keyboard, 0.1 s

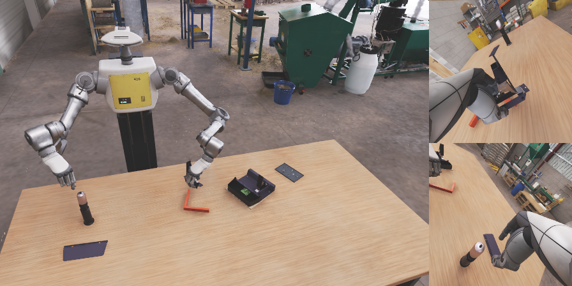R -589 864 872, 0 100 -1, 78 -1 -62, 24, tips 14 22 134, 16 79 136, 7 47 80, -11 44 71. L -73 1055 1101, -9 100 -1, 72 8 69, 21, tips 16 -32 134, 25 -69 135, 7 -69 135, -12 -69 131. Base. Camera 1892, 2 58 81, 100 -4 0

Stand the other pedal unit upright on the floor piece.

L> d14 r2 w5 q4 x14 thumb -1 0 0
